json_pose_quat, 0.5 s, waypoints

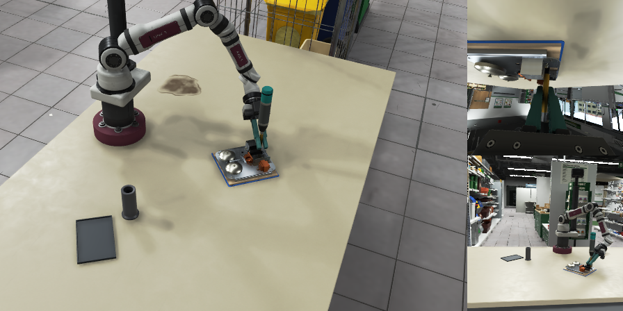R 476 66 820, 48 -72 -50, 83 56 0, 10. Camera 786 -1160 1820, -24 73 -64, 93 36 7
{"arm": {"position": [0.476, 0.066, 0.820], "rotation": [0.443, 0.408, 0.762, -0.236], "gripper": 0.010}}

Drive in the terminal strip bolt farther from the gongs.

{"arm": {"position": [0.482, 0.070, 0.820], "rotation": [0.477, 0.268, 0.822, -0.157], "gripper": 0.000}}
